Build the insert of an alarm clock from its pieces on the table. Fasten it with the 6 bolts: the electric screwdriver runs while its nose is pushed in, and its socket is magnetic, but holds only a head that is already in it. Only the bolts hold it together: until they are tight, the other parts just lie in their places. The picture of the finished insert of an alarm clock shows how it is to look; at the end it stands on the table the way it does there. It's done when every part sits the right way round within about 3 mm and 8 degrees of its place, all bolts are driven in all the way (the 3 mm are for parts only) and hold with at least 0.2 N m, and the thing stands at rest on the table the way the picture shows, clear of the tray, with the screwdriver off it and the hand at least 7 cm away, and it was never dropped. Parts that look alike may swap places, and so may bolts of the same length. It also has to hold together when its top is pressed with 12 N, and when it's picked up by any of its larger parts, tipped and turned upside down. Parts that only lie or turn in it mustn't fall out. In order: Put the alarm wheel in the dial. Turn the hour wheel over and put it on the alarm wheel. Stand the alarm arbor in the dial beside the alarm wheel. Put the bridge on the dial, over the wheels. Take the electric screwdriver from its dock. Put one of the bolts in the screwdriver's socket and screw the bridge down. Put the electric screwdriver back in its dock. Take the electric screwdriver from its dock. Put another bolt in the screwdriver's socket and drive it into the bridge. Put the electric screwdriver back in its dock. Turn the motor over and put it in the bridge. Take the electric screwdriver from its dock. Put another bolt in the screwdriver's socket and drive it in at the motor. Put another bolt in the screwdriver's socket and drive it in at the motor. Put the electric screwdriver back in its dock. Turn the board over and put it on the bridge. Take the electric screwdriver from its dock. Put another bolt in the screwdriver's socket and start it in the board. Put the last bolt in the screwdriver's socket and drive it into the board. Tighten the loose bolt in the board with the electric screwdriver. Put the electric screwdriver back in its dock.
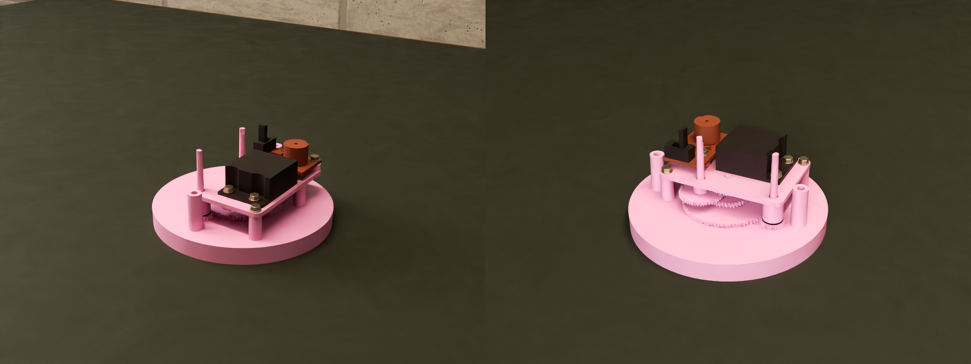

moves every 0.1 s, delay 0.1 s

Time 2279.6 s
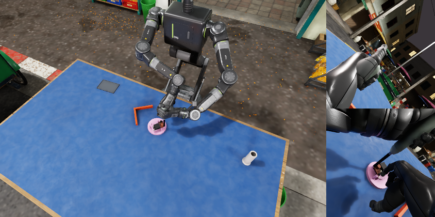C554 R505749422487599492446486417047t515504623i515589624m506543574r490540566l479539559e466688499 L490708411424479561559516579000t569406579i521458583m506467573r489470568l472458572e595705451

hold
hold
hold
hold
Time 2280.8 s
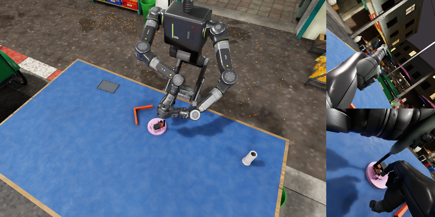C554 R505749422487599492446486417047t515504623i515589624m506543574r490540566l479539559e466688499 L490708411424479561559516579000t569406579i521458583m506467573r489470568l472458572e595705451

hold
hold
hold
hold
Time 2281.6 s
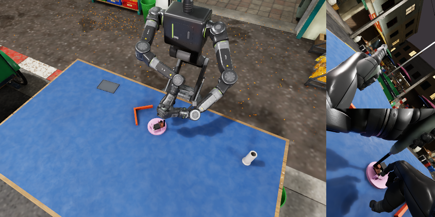C554 R505749422487599492446486417047t515504623i515589624m506543574r490540566l479539559e466688499 L490708411424479561559516579000t569406579i521458583m506467573r489470568l472458572e595705451

hold
hold
hold
hold
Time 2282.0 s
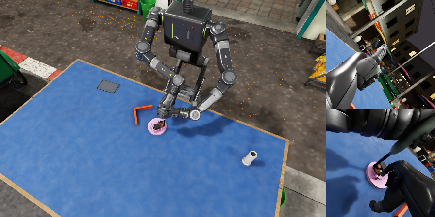C554 R505749422487599492446486417047t515504623i515589624m506543574r490540566l479539559e466688499 L490708411424479561559516579000t569406579i521458583m506467573r489470568l472458572e595705451

hold
hold
hold
hold
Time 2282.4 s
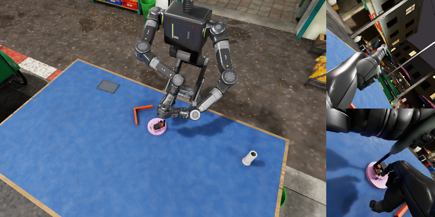C554 R505749422487599492446486417047t515504623i515589624m506543574r490540566l479539559e466688499 L490708411424479561559516579000t569406579i521458583m506467573r489470568l472458572e595705451

hold
hold
hold
hold
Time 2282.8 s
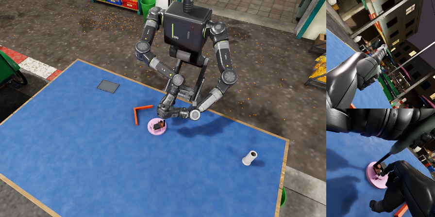C554 R505749422487599492446486417047t515504623i515589624m506543574r490540566l479539559e466688499 L490708411424479561559516579000t569406579i521458583m506467573r489470568l472458572e595705451

hold
hold
hold
hold
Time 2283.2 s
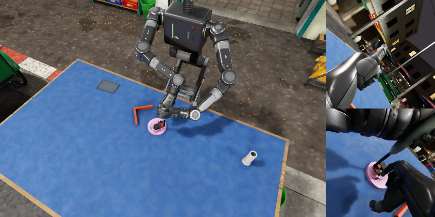C554 R505749422487599492446486417047t515504623i515589624m506543574r490540566l479539559e466688499 L490708411424479561559516579000t569406579i521458583m506467573r489470568l472458572e595705451

hold
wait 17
R500498501t500495502i500505502
R501493504t500489502i500511502e497501501
R500490505500498500500t500487500i500513500
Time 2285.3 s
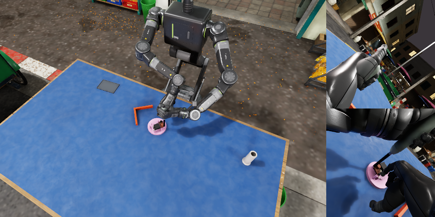C554 R505748422487599492446486417052t515501624i515593625m506543574r490540566l479539559e466688499 L490708411424479561559516579000t569407579i521458583m506467573r489470568l472458572e595705451

R496492503501494499500t500491499e486507505
R492495499502489499500e481511508
R487498497502485499500
R485498495502483498500
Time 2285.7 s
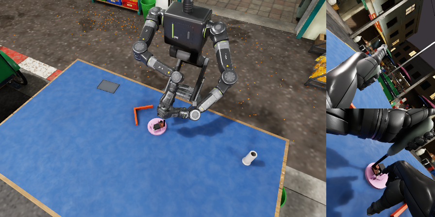C554 R503745423489599492459488410067t515490624i515600625m506543574r490540566l479539559e459691502 L490708411424479561559516579000t569407579i521458583m506467573r489470568l472458572e595705451

R484498495503482498500
R484498495503482498500
R484498495503482498500
R484498495503482498500
